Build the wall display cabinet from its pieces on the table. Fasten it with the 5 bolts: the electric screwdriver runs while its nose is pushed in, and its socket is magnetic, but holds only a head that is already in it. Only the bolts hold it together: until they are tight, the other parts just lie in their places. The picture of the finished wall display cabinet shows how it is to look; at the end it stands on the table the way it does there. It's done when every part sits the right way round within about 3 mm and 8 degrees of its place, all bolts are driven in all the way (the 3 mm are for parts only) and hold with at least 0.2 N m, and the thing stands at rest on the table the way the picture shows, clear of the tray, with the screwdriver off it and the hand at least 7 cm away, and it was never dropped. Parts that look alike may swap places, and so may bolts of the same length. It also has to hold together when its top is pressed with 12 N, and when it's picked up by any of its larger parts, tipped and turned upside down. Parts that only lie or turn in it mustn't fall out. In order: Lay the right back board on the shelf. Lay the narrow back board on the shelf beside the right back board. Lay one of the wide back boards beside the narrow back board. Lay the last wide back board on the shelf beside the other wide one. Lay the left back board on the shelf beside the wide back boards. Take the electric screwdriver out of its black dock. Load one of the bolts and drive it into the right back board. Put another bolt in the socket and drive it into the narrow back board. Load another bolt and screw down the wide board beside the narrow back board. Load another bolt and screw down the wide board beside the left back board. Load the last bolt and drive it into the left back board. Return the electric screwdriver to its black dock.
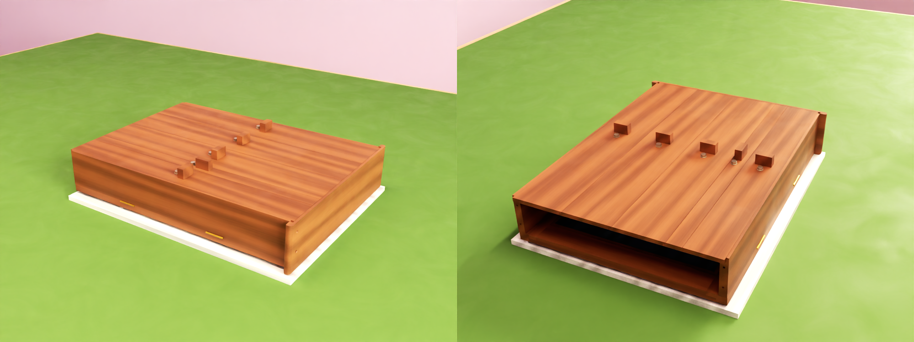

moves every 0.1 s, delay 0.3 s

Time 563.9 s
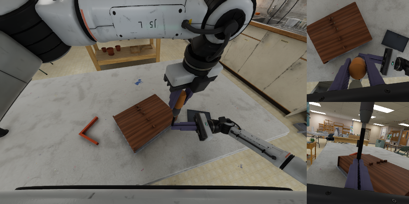C550 R521618308400499499500500600003e616586246 L520576310495599515594499534037e450514299 E500550

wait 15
R500501500500500500515
R500501500500500500511
hold
hold
hold
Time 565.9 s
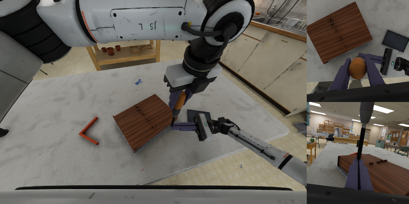C550 R521619308400498500500500600002e615587246 L520577310495599515594499534037e450514300 E500550

hold
hold
hold
hold
R502499500
R504500500501500499505
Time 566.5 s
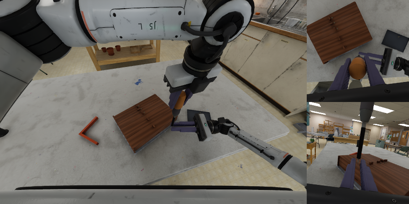C550 R521619308400498500500500600013e615587246 L520577310495599515594499534037e450514300 E500550

R509501502502500497500
R515503505503500495500 L500498499
R520505509505500490500 L499497500
R523507512508499485503 L498496501
R526510516512497480500 L495495504
